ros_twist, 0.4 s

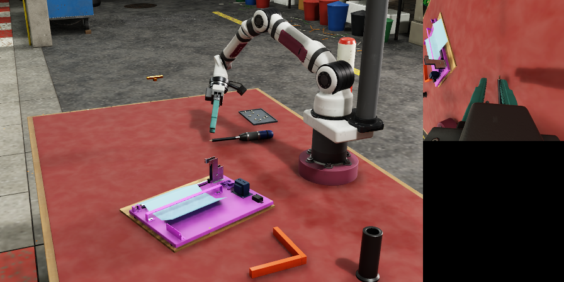R 234 -339 815, 37 57 -73, -22 -71 -67, 26. Camera 795 1218 1456, -31 -87 -38, -94 34 -2

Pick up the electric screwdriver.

twist: {linear: {x: -0.052, y: 0.020, z: 0.041}, angular: {x: 0.63, y: 0.20, z: -0.91}}
gripper: {position: 0.036}
